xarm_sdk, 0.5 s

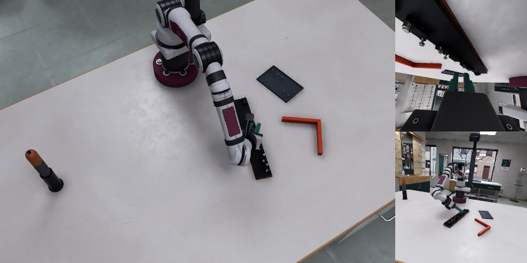R 384 92 57, -50 64 -59, -78 -63 -3, 12. Camera 888 -409 1184, -44 25 -86, 50 86 -1
arm.set_servo_cartesian([384.0, 91.6, 57.1, -177.3, 54.1, -49.0])
arm.set_gripper_position(130)

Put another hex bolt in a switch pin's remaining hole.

arm.set_servo_cartesian([341.9, 175.9, 81.4, -164.1, 63.9, -52.6])
